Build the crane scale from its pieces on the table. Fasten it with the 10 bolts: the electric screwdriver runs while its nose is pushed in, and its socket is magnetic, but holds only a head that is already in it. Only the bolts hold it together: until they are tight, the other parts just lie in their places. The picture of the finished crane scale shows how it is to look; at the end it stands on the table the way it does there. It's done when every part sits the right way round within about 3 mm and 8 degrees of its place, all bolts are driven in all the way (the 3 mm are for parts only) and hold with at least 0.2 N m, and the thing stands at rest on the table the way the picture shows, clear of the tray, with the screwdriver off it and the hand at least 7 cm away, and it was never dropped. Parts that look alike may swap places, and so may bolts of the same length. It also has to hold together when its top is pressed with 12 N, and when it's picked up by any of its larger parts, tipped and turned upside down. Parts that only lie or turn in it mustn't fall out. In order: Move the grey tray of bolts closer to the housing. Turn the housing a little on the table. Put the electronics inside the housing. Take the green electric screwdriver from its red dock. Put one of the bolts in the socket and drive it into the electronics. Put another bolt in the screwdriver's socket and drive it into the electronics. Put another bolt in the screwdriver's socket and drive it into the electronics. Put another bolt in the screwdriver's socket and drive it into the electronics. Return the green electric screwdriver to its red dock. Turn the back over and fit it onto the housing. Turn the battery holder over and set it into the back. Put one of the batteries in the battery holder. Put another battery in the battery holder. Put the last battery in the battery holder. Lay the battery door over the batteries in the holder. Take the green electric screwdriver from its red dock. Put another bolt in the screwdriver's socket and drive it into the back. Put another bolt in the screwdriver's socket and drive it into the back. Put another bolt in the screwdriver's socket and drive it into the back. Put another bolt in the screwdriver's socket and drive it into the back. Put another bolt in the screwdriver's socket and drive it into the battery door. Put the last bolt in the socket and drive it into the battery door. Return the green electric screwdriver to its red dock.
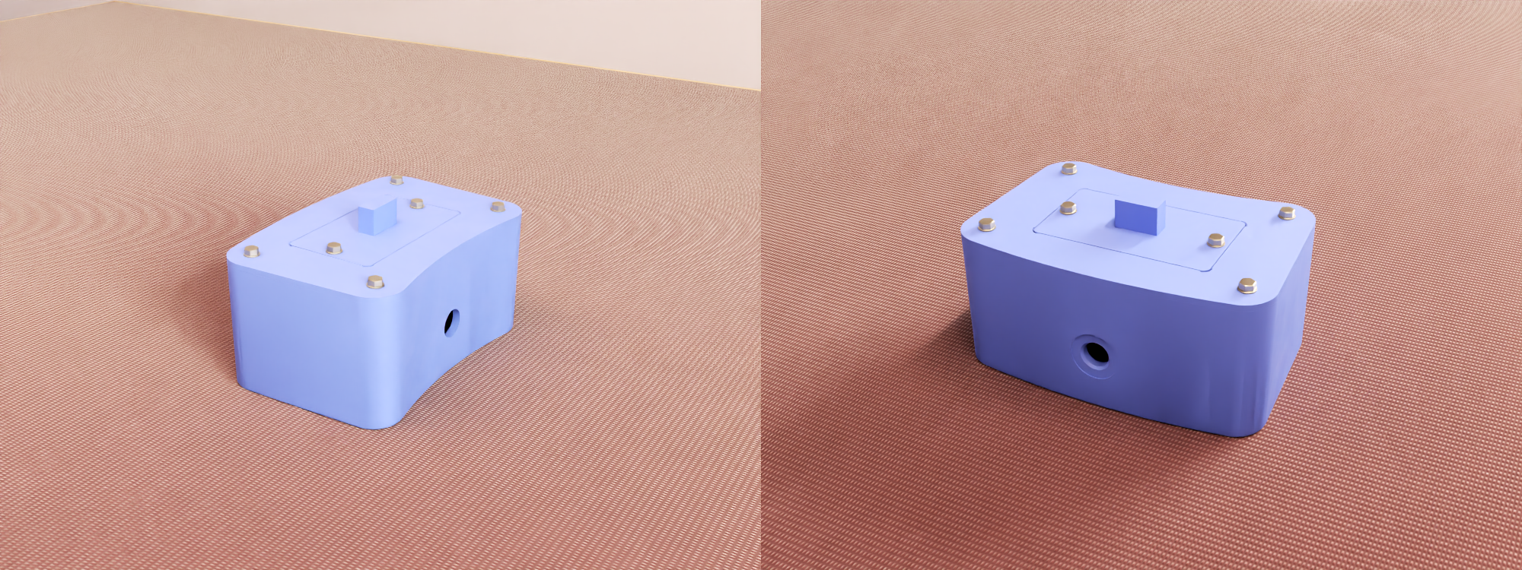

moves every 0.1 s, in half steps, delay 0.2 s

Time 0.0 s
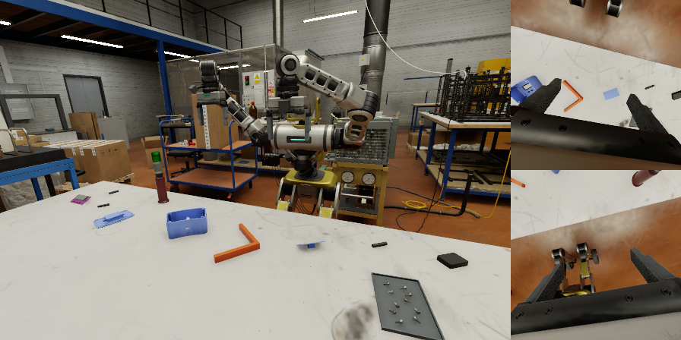C516 R459520503500600500410500544110e459489571 L529529441500600500590500456110e592506454

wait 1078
L500498500
R500502500 L500492500
Re495490503 L500486500e500486500
L500480500
Re490482505 L500476500e501474498
Re489478507 L500474500e501470498
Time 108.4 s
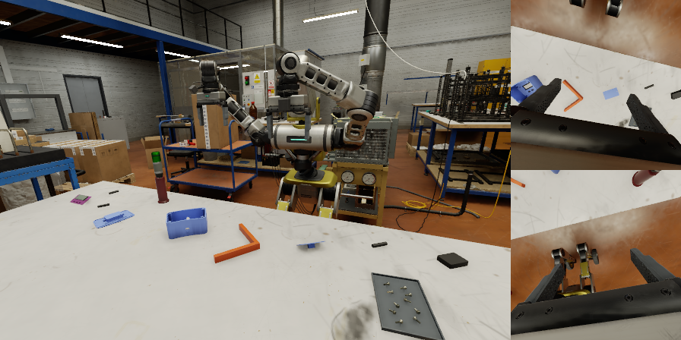C516 R459520503500600500410500544110e458487571 L529526441500600500590500456110e592504454

Re488474508 L500468500e503464497
Re486476507 L500466500e501464498
Re488474505 L500462500e500460500
Re488472505 L500460500e500458500
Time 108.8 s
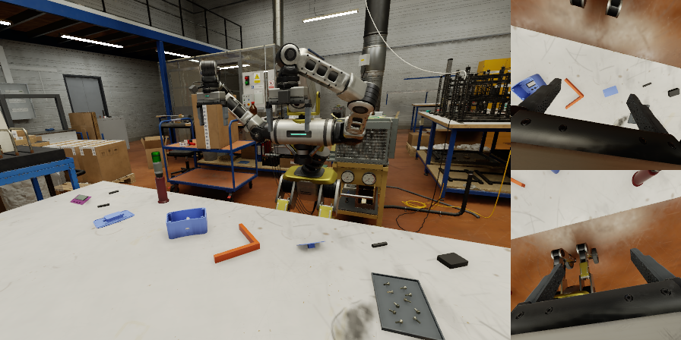C516 R460520503500600500410500544110e455482573 L529520441500600500590500456110e592496454

Re488472505 L500456500e500458500
Re488470505 L500456500e500456500
Re489470504 L500458500e500456500
Re489470504 L500458500e500456500
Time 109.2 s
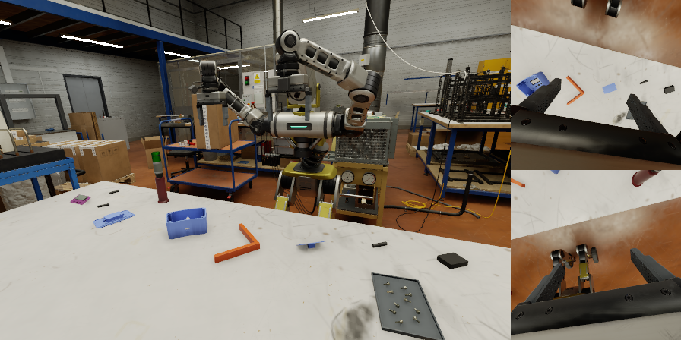C516 R460520503500600500410500544110e453476574 L529511441500600500590500456110e592487454

Re490472502 L500458500e500458500
Re490474502 L500460500e500462500
Re492476501 L500464500e500464500
Re492478501 L500468500e500468500
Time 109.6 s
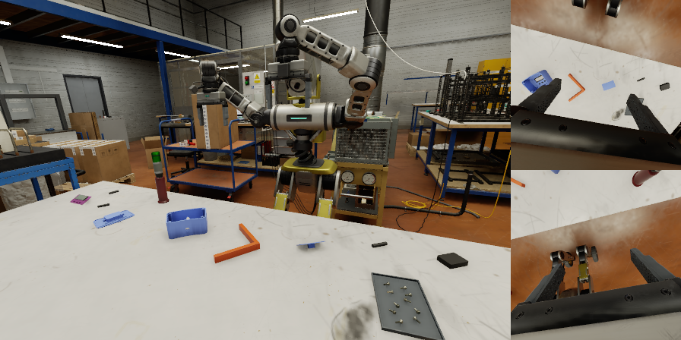C516 R459520503500600500410500544110e451470574 L529502441500600500590500456110e592478454

Re493480499 L500472500e500472500
R500498500 L500478500
Re497488500 L500482500e500482500
L500486500
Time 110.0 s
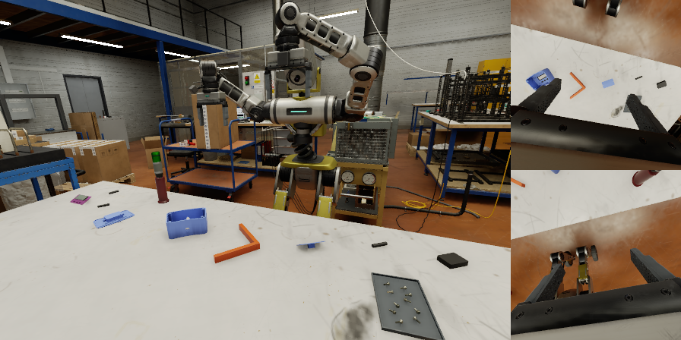C516 R460520503500600500410500544110e449466574 L529495441500600500590500456110e592472454

hold
hold
hold
hold
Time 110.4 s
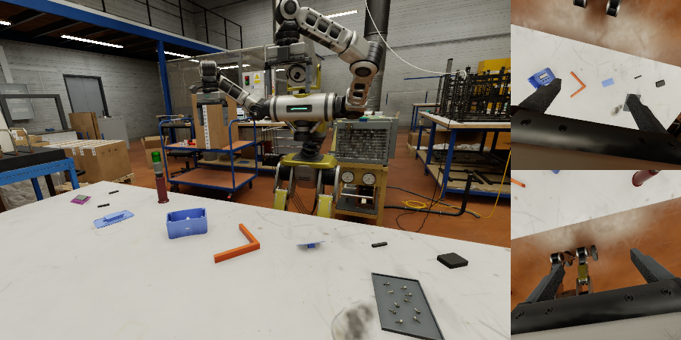C516 R459520503500600500410500544110e449465574 L529493441500600500590500456110e592471454

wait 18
R499500502500502500500
R496498505500504500500
R491498508500508500500
R487498512499514502500e500498516
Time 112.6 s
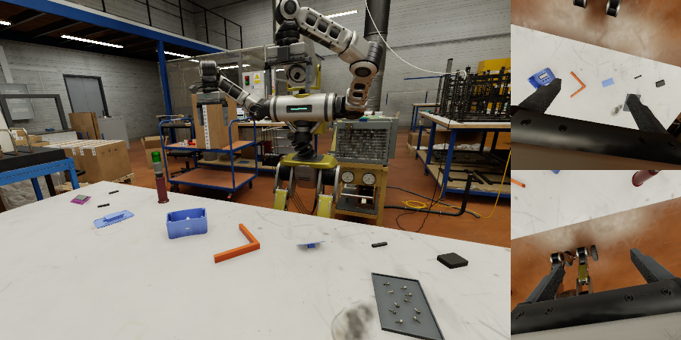C516 R459520503500600500411500545110e449465575 L529493441500600500590500456110e592471454

R484498515497520500500
R480498520497524500500
R476498525497528500500e503508531
R477498527497532500500
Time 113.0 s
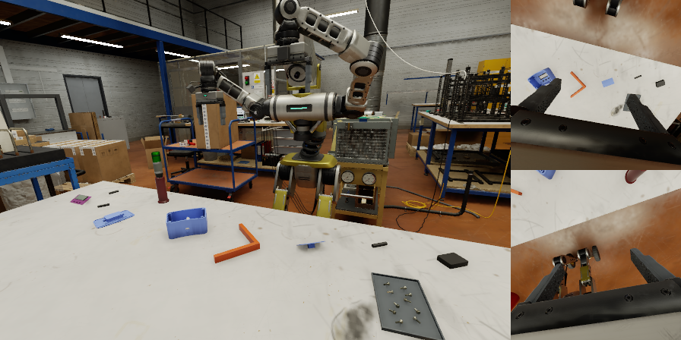C516 R456519506500600498417501555110e449466579 L529493441500600500590500456110e593470454

R478498529497534497500e503510537
R476502532497538495500
R477504533497540495500e502520541
R479508534497542495500
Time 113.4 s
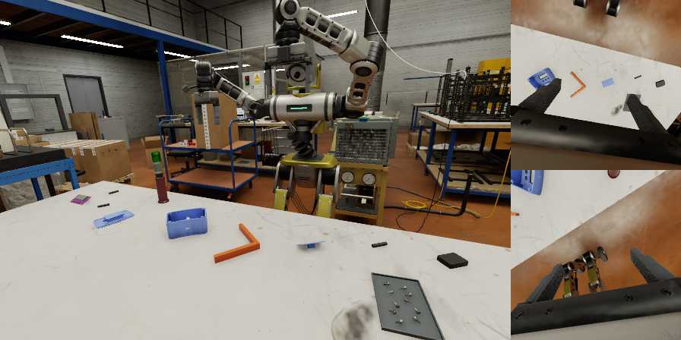C516 R451519512500600496432503573110e449469587 L529493441500600500590500456110e593470454

R481512534495544493500e502528541
R486516532496546492500
R488518529496546489500
R494522526499546486500
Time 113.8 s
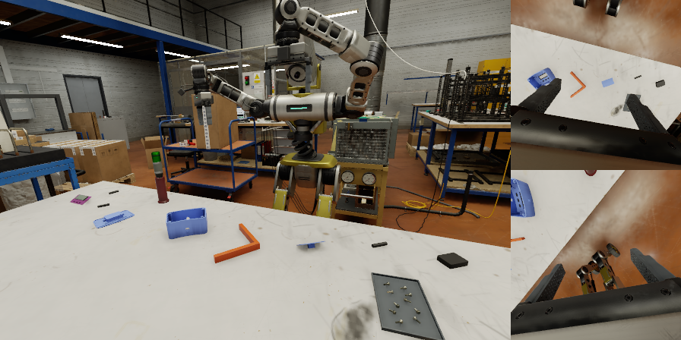C516 R447521519504600492459509591110e449476596 L529493441500600500590500456110e593470454

R499524520499544486500e495544525
R505526515500542484500e493550520
R511528509500540484500e490552515
R513528503501540483500e488552508
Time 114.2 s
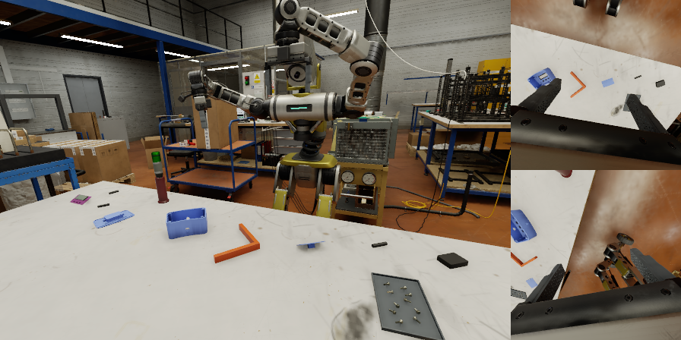C516 R446526524510599488493513599110e448486602 L529493441500600500590500456110e592471454

R518526497503538484500e487550500
R523526491506534484500e485550493
R526524485506532484500e485548484
R528522482506530487500e483542480
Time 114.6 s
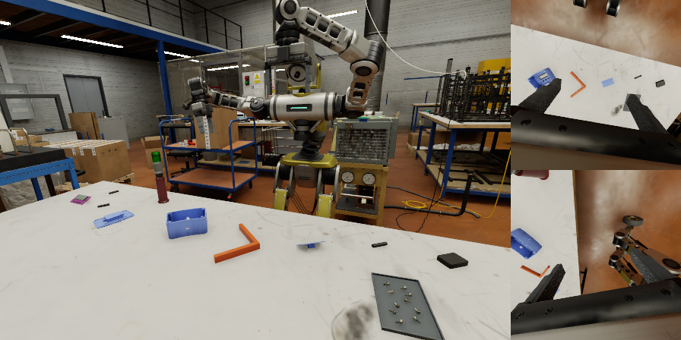C516 R450532524518597485523511597110e445496602 L529493441500600500590500456110e592471454

R530520481509526489500
R532514478509524492500
R532514478511524493500
R532508478511522496500e484518463
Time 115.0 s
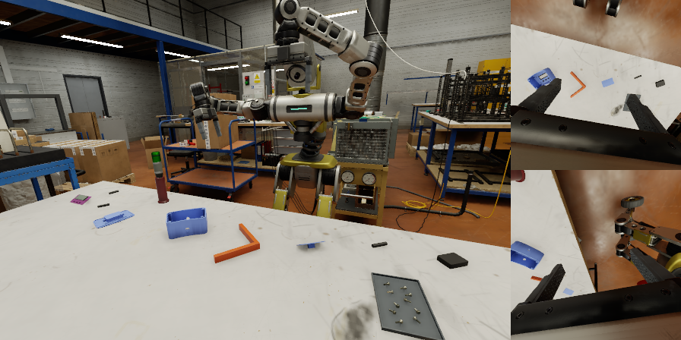C516 R456536520524596486544502590110e442504596 L529493442500600500590500456110e592471454

R529506478511520499500e486506464 Le501498498
R528504479510520503500
R528498479512522505500e487496457
R528494479512522508500
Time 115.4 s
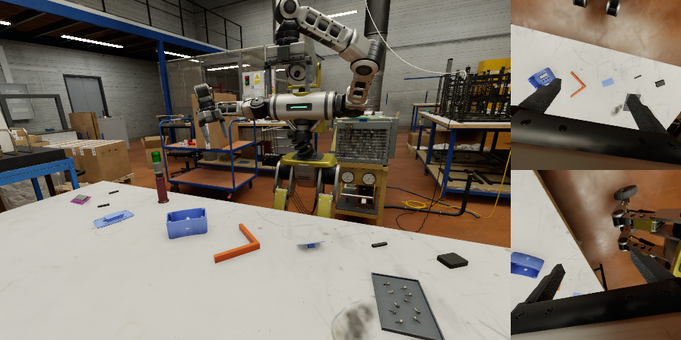C516 R462539516525596489556495583110e439508589 L529493441500600500590500456110e593471454

R523498485511520509500e490484463
R516500490509518511500e493482468 Le497506503
R512498489508516512500
R509492492508516512500e496480471
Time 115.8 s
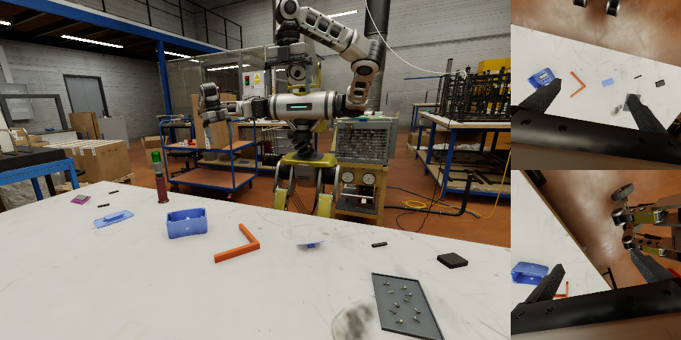C516 R467538512518598494569492572110e437505581 L529493441500600500590500456110e593469453

R508492494507514511500
R505496497504514511500e500478484
R503498497504512511500
R501496498504510508500e500482487
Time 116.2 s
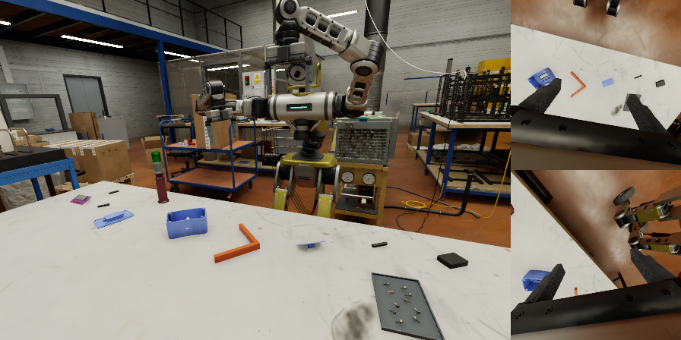C516 R469537511509600497577495564110e436501575 L529493442500600500590500456110e593470454

R501496498504510508500
R501496498502508507500
R500498500502506504500e501490496
hold
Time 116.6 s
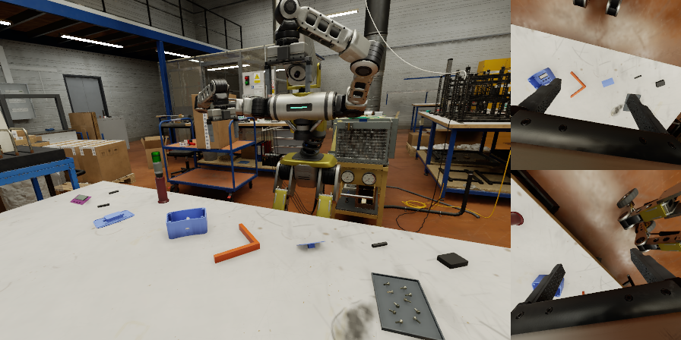C516 R469536510502600499582499557110e436498573 L529493442500600500590500456110e593470454

hold
hold
hold
hold
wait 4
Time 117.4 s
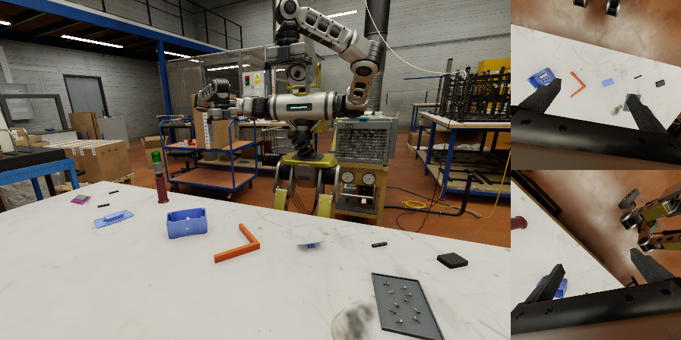C516 R469536510501600500583500556110e436497573 L529493441500600500590500456110e593470454

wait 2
R503498500
R515490505
R529478509
R550462516499500502500
R561456521
R554462520
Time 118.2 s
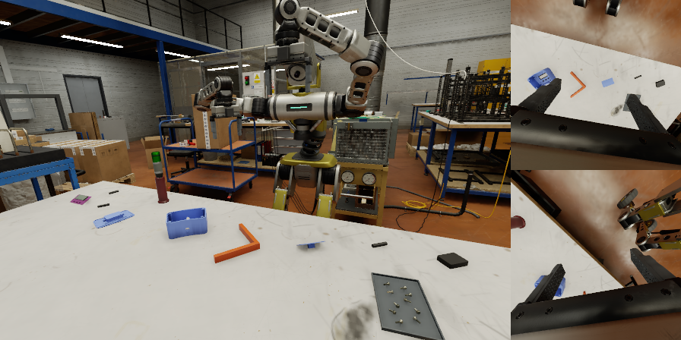C516 R475532512500600499583500556110e436494570 L529493441500600500590500456110e593470454

R535476514e506476487
R516488506
hold
R500500500
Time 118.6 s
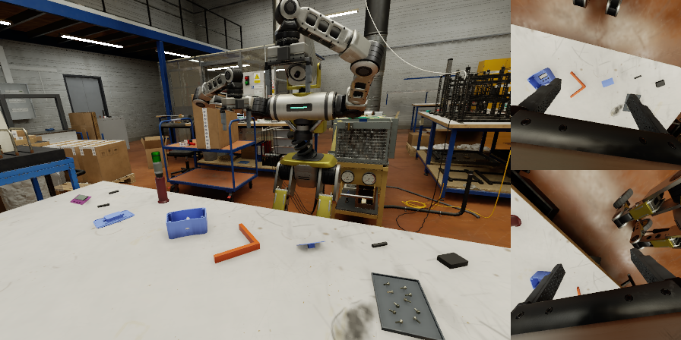C516 R483526515500600499583501556110e437489567 L529493441500600500590500456110e593470454

hold
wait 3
R499500502 L497500500 B500500495
R496500507502502501500 L490500502500502500500 B500500486
R493500518500506500500 L478500507500506500500 B500500475
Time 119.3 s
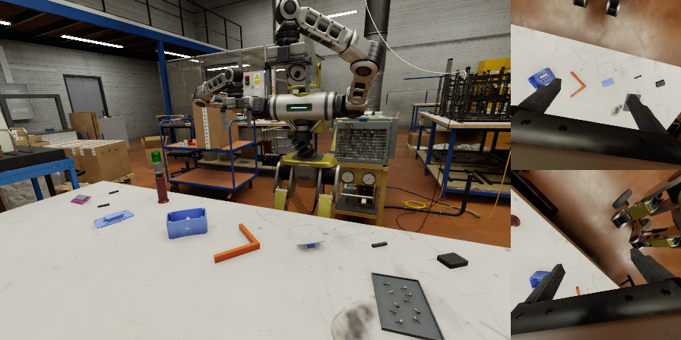C516 R483526515500600499583500555110e437490568 L529493442500600500590500456110e592470454

R491500523500508500500 L468500512500508500500 B500500466
R489500525500508500500 L466500516500508500500 B500500457
R492500525500508500500 L469500515500508500500 B500500448
R494500526500508500500 L471500515500510500500 B500500440
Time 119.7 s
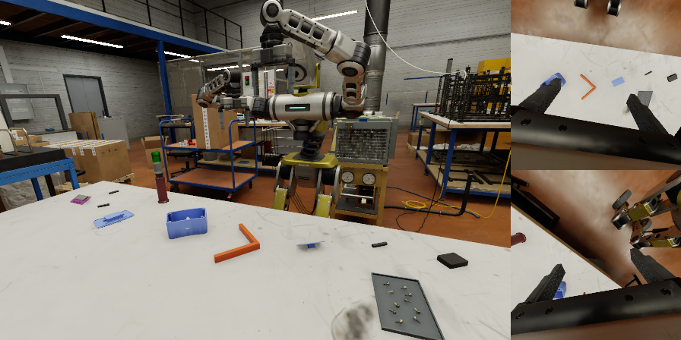C516 R479526528500600500590500543110e439491585 L513493448500600500582500443110e577470454

R495500525500508500500 L473500516500508500500 B500500434
R497500521500508500500 L477500517499506502500 B500500429
R499500517500506500500 L481500516499506502500 B500500424
R500500516500504500500 L486498514500506500500 B500500420
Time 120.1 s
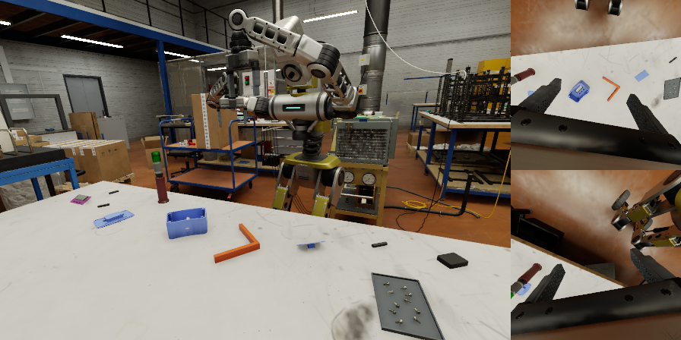C516 R475526550500600500598500519110e450494614 L489493464500600500566500425110e553470458

R500500513501504498500 L488500511500504500500 B500500419
R501500508 L494500508 B500500419
L497500503 B500500419
B500500421
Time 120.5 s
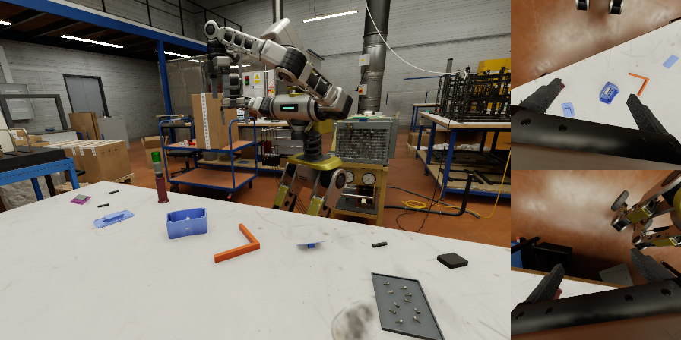C516 R478526574500600500600500492110e470495642 L468493488500600500543500410110e529470466

R500500497 L503500497 B500500425
R498500493500498500500 L505500491 B500500429
R496500489 L506500487500496500500 B500500435
R495500488500496500500 L506500484 B500500442
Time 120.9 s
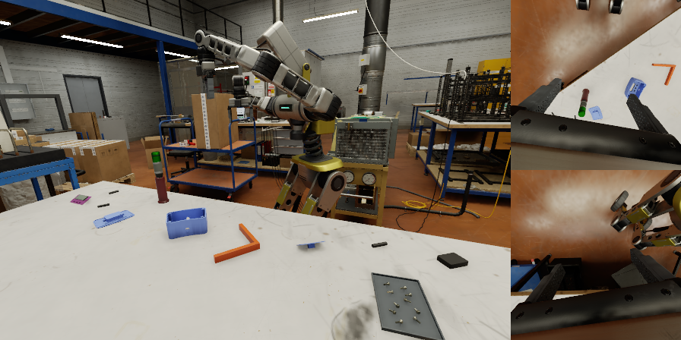C516 R485526593500600500595500470110e492495660 L456493511500600500522500402110e511470476

R492500485500494500500 L508500478500494500500 B500500450
R490500481500492500500 L508500472500492500500 B500500458
R488500480500492500500 L507500470500492500500 B500500467
R487500478502492501500 L509502468500492500500 B500500477
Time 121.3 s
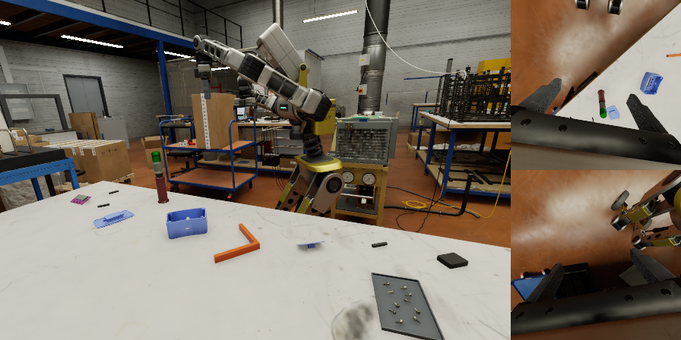C516 R490526601500600500591500459110e506493668 L452493524500600500511500401110e500470481

R485500477502492501500 L510500467500492500500 B500500487
R484500476500492500500 L510500464500492500500 B503500496
R487500478498492499500 L509500468500492500500 B512500500
R490500484500494500500 L504502477501494498500 B525500500
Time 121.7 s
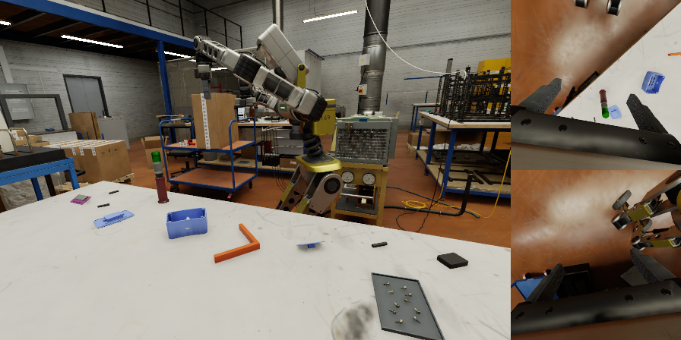C516 R489526600500600500592500461110e506491667 L452493522500600500512500401110e498470477

R491500492 L498502487 B540500499
R493502496 L497502495 B551500499
B558500500
B562500500
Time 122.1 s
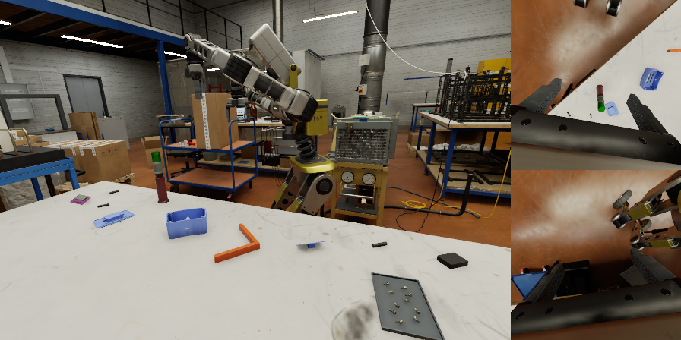C516 R473526596500600500593501463110e489490663 L438493516500600500515500401110e484471471

B562500499
B558500499
B550500499
B539500500
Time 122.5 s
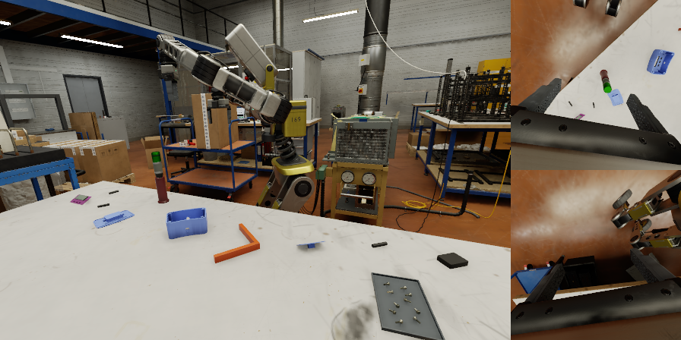C516 R447526592500600500593500463110e463490660 L412493512500600500515500401110e458471467

R503498500500498500500 B526500500
B512500500
R503498500 L506498500499498502500 B502500503
R501500496 L506498492 B498500512
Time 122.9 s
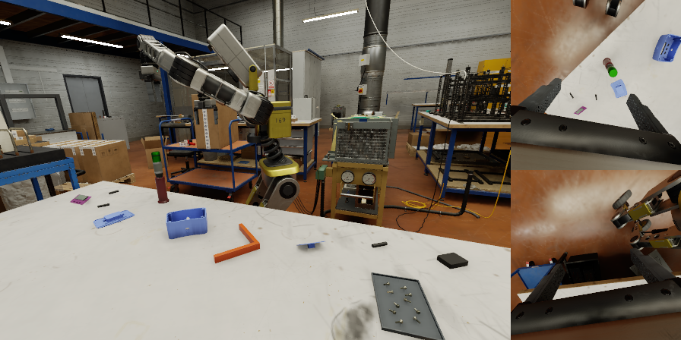C516 R434526590500600500593500464110e450490658 L399493511501600500514500401110e446471466

R493500486500496500500 L507500480500494500500 B499500522
R487500478500492500500e487488484 L509502468501492498500 B500500532
R485500474500490500500 L511502465500492500500e519498472 B501500542
R489498475500492500500 L514498468500492500500 B501500551
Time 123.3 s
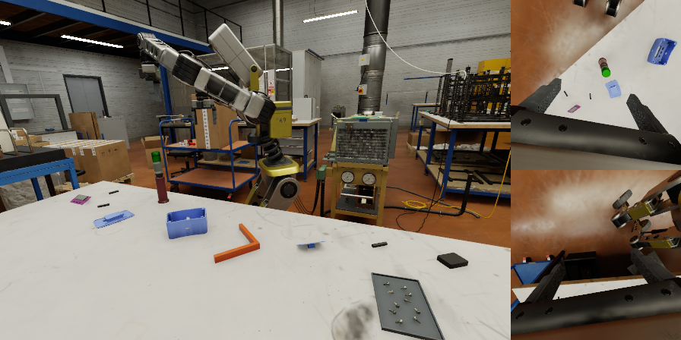C516 R431526583500600500596500472110e443489652 L404493501501600500524500403110e452471459

R492498475500492500500 L515496470500492500500 B501500558
R492502475500492500500 L513502472500492500500 B500500565
R494500479499492502500 L515500476500492500500 B500500571
R497500482499494502500 L517498480500494500500 B500500575
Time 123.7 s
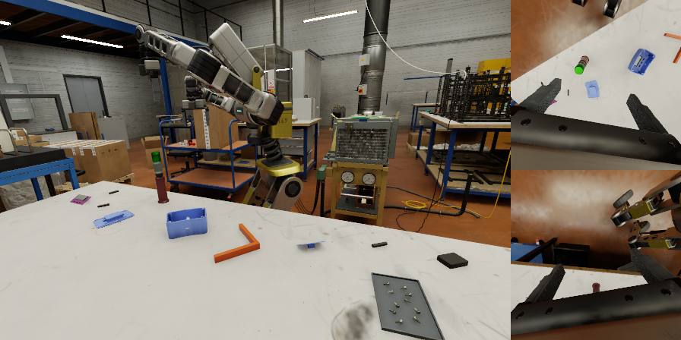C516 R424526563500600500600500495110e422486633 L416493477500600500545500411110e472471445

R499500486500496500500 L516498485500496500500e517494486 B500500579
R499500489500496500500 L510500488500496500500 B500500581
R501500490 L509500492500496500500 B500500582
R501500493500498500500 B500500581
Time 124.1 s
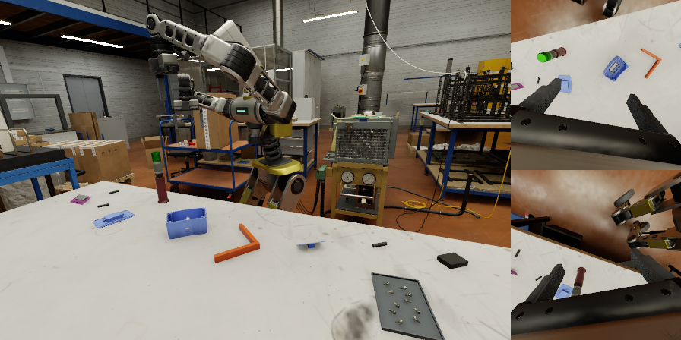C516 R422526539500600500598500522110e403485607 L438493454500600500568500426110e500471436

B500500579
R499500504 L497500503 B500500576
R498500509500502500500 L493500505500502500500 B500500572
R497500510500504500500 L488500505500504500500 B500500567
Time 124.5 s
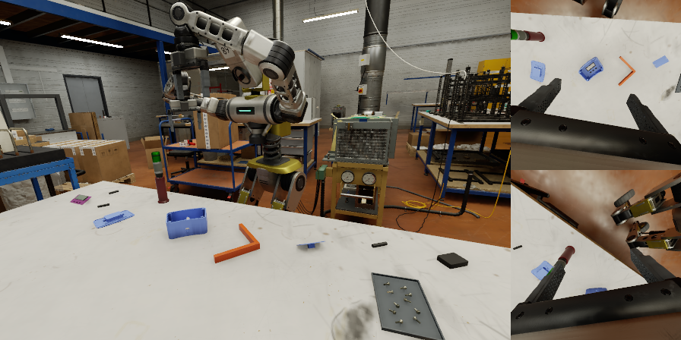C516 R426526518500600500589500545110e391485579 L462493439500600500584500445110e526471436

R495500512500504500500 L485500505500504500500 B500500560
R494500516500506500500 L481500507500506500500 B500500552
R492500519500506500500 L475500511500506500500 B500500544
R490500521500506500500 L471500509500508500500 B500500535
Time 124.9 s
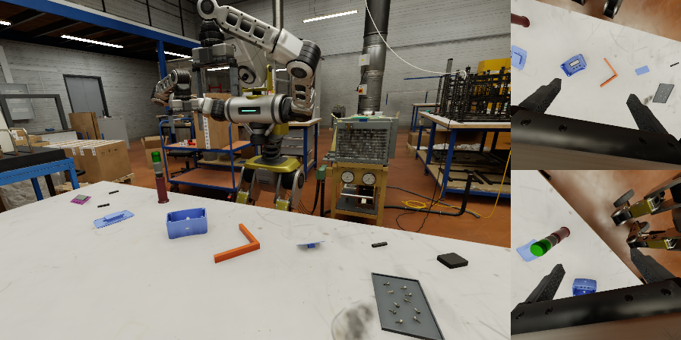C516 R431526505500600500582500558110e386486559 L479493432500600500591500458110e543470441

R489500522500508500500 L468500510500508500500 B500500525
R488500524500510500500 L465500510500508500500 B500500514
R486500525500510500500 L463500510498510499500 B502500505
R486500525500508500500 L467500508498508499500 B511500500
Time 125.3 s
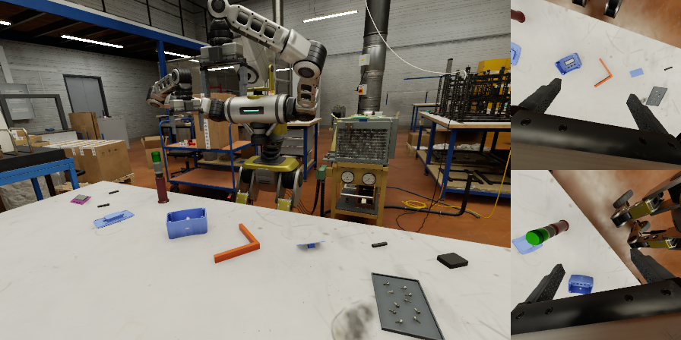C516 R432526503500600500580500559110e384488554 L481493432500600500592500461110e545470445

R490500518500506500500 L475500505500506500500 B526500500
R495502506 L484502500 B542500500
R497502497 B552500500
L497502497 B554500500
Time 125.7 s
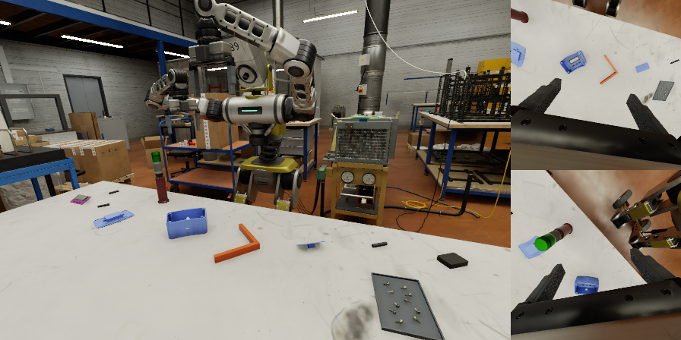C516 R426526499500600500583500556110e380489550 L472493425500600500590500456110e535470437

B550500501
B540500501
B525500500
hold
